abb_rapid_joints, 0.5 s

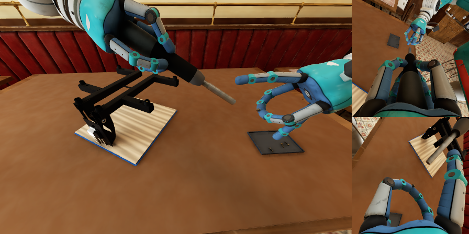R joints 64 64 -82 118 -77 32 -129, 375 -111 959, 0 71 -71, 100 0 -1, 0, tips 0 -5 110, 87 0 115, 0 5 111, -87 0 116. L joints 70 69 -83 123 -40 21 -81, 370 82 1057, 0 -89 -45, -24 -44 87, 22, tips 0 17 123, 17 0 123, 0 -18 122, -18 0 123. Torso joints 515. Base. Head 12 42. Camera 158 18 1115, 73 16 -67, 21 -98 0
T_ROB_R: MoveAbsJ [64.1,63.7,-82.5,117.8,-77.0,31.6,-129.3], vmax, fine, tool0;
T_ROB_R: g_MoveTo 0.0;
T_ROB_R: Set_thumb [0.0,-5.2,110.5];
T_ROB_R: Set_index [87.3,0.0,115.3];
T_ROB_R: Set_middle [0.0,4.9,110.6];
T_ROB_R: Set_ring [-87.0,0.0,115.8];
T_ROB_L: MoveAbsJ [70.0,69.3,-83.1,122.6,-40.0,21.4,-81.1], vmax, fine, tool0;
T_ROB_L: g_MoveTo 21.9;
T_ROB_L: Set_thumb [0.0,17.0,122.6];
T_ROB_L: Set_index [17.2,0.0,123.0];
T_ROB_L: Set_middle [0.0,-18.3,122.0];
T_ROB_L: Set_ring [-17.8,0.0,123.0];
Set_torso [514.9];
Set_base [0.0,0.0,0.0];
Set_head [12.1,42.0];

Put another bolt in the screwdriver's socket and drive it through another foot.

T_ROB_R: MoveAbsJ [65.1,63.9,-83.5,118.0,-76.6,31.0,-129.3], vmax, fine, tool0;
T_ROB_R: Set_thumb [0.0,-2.3,108.4];
T_ROB_R: Set_index [87.0,0.0,114.9];
T_ROB_R: Set_middle [0.0,0.2,107.3];
T_ROB_R: Set_ring [-86.1,0.0,115.9];
T_ROB_L: MoveAbsJ [73.0,62.8,-85.9,120.6,-44.7,17.3,-88.4], vmax, fine, tool0;
T_ROB_L: g_MoveTo 7.0;
T_ROB_L: Set_thumb [0.0,-13.9,99.6];
T_ROB_L: Set_index [-23.8,3.0,87.0];
T_ROB_L: Set_middle [-2.0,20.7,91.0];
T_ROB_L: Set_ring [24.2,2.0,86.0];
Set_torso [513.9];
Set_head [12.2,41.9];
